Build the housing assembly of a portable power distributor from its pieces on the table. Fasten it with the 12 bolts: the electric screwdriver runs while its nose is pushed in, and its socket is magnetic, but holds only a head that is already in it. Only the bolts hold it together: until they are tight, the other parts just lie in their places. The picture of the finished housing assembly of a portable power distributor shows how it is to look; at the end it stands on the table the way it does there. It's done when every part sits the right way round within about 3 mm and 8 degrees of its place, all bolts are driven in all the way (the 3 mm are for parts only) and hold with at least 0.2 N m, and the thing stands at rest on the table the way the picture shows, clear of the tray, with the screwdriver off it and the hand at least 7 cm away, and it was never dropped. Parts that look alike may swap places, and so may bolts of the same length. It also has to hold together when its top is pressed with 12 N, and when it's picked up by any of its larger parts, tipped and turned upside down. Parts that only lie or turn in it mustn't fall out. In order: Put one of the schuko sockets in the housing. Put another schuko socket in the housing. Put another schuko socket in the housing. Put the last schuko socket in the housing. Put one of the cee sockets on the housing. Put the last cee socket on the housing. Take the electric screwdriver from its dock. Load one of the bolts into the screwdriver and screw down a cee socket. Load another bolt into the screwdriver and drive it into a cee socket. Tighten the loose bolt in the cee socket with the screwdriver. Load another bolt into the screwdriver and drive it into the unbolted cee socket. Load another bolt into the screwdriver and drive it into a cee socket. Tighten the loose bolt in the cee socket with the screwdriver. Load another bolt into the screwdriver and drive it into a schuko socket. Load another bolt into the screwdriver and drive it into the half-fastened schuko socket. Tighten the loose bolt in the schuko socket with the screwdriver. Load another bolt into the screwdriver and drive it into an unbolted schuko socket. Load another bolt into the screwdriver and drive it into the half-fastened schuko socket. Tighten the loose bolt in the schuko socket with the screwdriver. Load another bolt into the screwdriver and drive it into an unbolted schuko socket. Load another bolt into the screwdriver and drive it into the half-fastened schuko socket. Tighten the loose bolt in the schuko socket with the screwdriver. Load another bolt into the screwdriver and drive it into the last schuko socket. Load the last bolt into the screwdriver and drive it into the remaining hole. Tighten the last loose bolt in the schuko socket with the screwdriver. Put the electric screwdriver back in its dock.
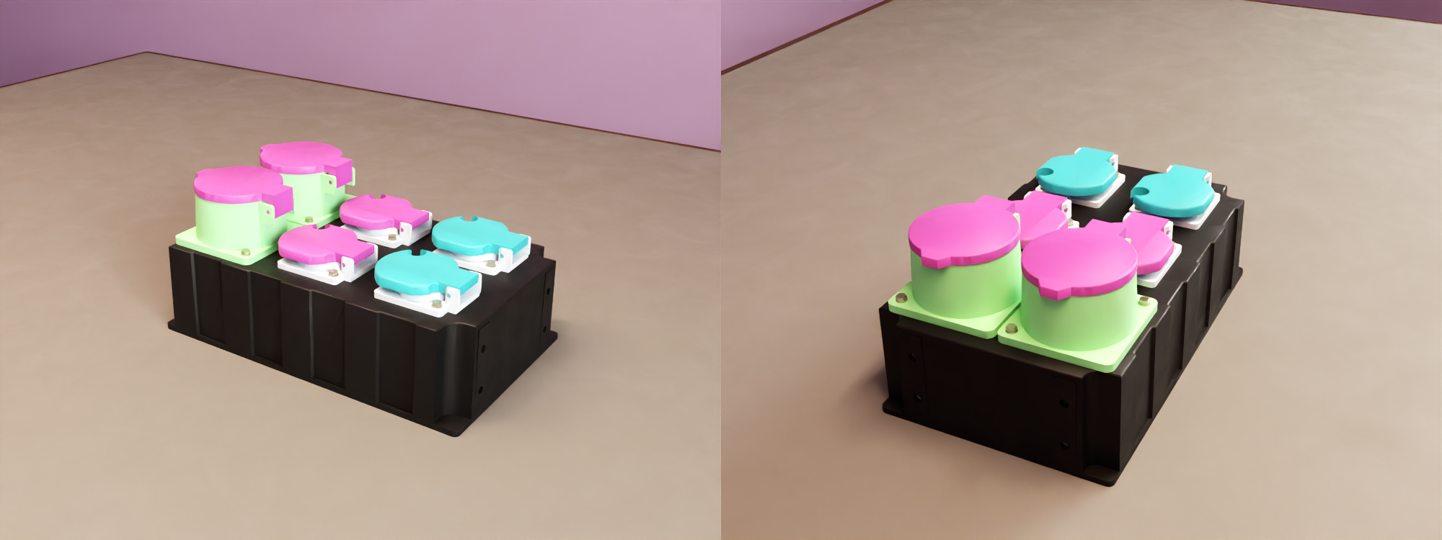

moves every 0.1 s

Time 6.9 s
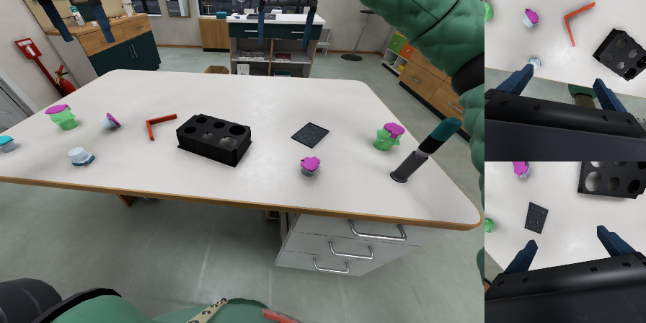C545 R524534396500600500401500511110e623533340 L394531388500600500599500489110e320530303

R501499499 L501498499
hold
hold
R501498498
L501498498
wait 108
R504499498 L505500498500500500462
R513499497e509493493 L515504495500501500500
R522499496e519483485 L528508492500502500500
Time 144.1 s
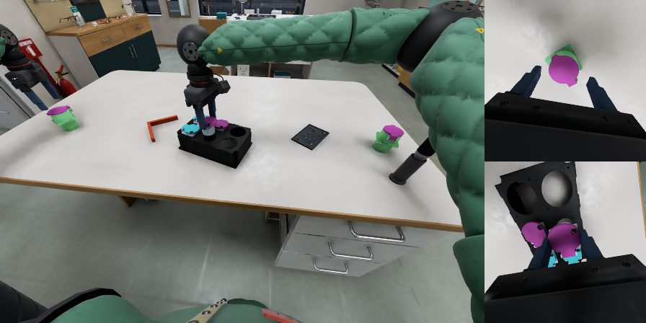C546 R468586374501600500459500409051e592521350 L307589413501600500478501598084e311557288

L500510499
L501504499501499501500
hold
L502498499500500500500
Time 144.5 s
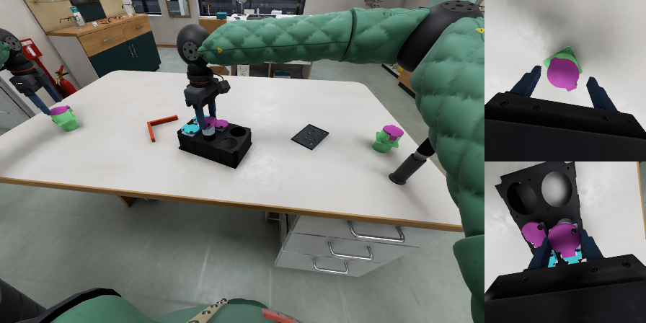C545 R468585374501600500459500409051e592521350 L306592413499600501474499597084e311557287

L502498499
hold
hold
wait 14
R501500498503500499500
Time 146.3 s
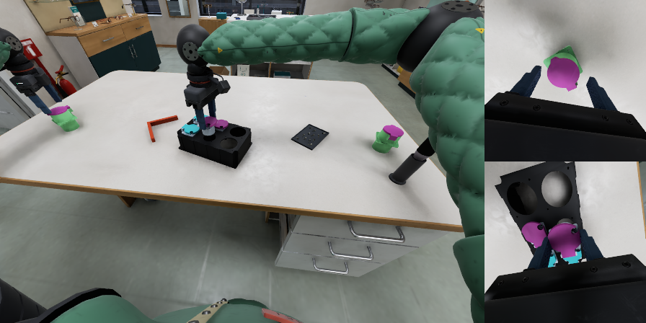C545 R468586374501600500459500409051e592521350 L306593413500600500474500597084e311557287

R501504497508499497500
R500507497511499495500
R500508497510500496500
R500507498507500497500
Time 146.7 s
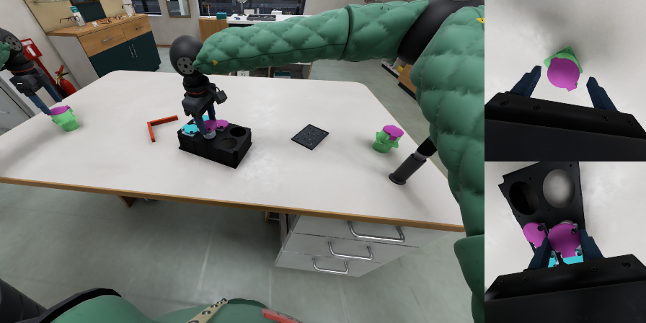C545 R468589373506599513460514410051e589517350 L306593413500600500474500597084e311557287

R501503499
hold
hold
hold
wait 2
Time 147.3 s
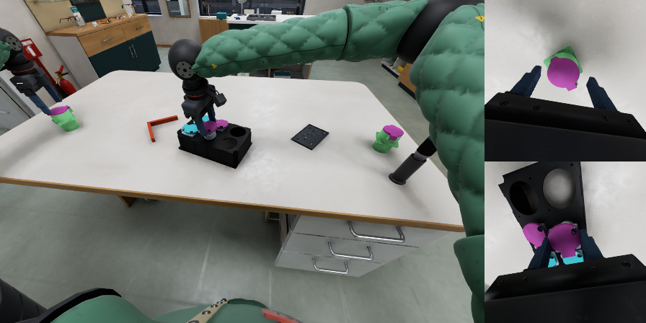C545 R468590373508599515460517410051e588517350 L306593413500600500474500597084e311557287

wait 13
R501499499
R501501499
R500503499
R499502497
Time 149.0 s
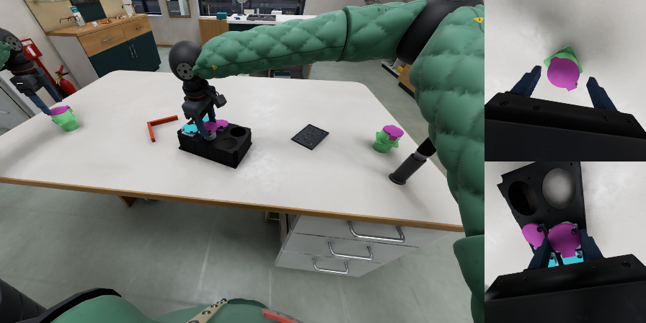C545 R468591373508599515460517410051e588517350 L306592413500600500474500597084e311557287

R499500495
R500499496499500501500
R501500498497500502500
R501501499494500503500
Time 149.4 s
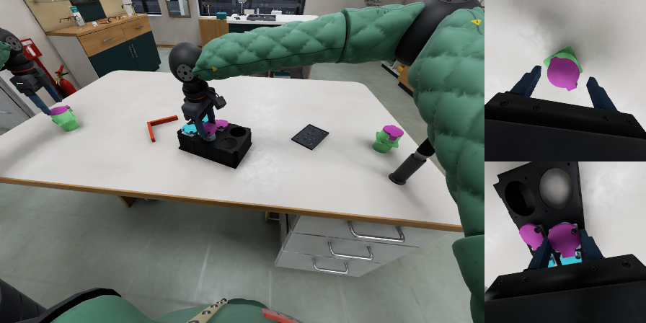C545 R467592372506599514460515410051e589519350 L307593413500600500474500597084e311557287

R501502500492500504500
R501502500492500504500
R502502501492500503500
R501502500494500503500
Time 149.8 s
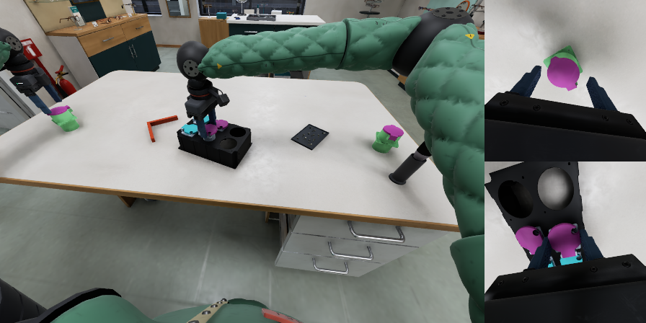C546 R467593373502600504459505409051e591524351 L306592413500600500474500597084e311557287

R501503500497500502500
R501503499
R501503499
R501503499
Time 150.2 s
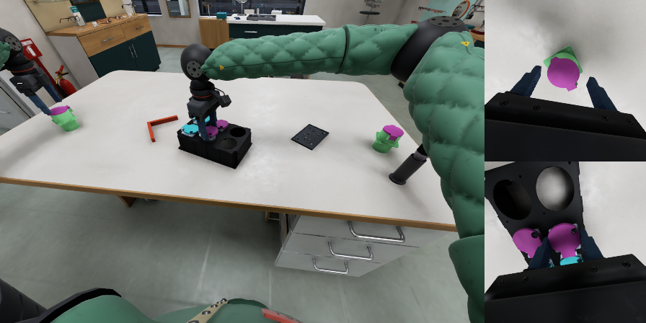C545 R468595373500600500459500409051e592527352 L306592413500600500474500597084e311557287

R501504499
R501504499
R501503499
R501503499e494503502
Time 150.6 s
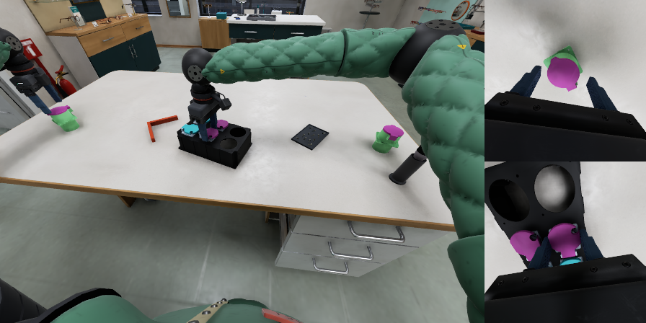C545 R468597373500600500459500409051e592528352 L306593413500600500474500597084e311557287

R501503499
R501503499
R501503499
R500503499
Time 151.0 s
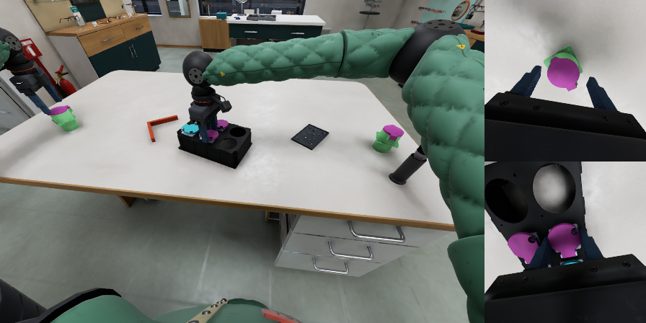C545 R468599373500600500459500409051e592528352 L306592413500600500474500597084e311557287

hold
R501498499
hold
R501498499500500500500
